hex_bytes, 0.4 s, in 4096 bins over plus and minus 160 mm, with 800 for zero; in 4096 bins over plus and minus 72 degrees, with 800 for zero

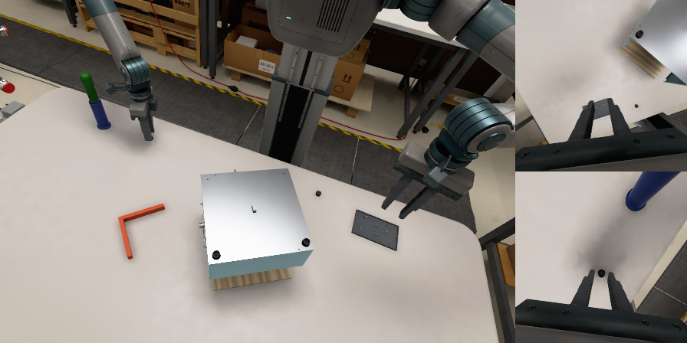R -300 776 765, 0 100 0, -2 0 100, 32. L 393 527 350, -1 100 0, -84 -1 55, 32. Base. Camera 805, 10 77 63, 99 -13 0

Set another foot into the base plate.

800805865800800800C04800800800800800800C0E800800800
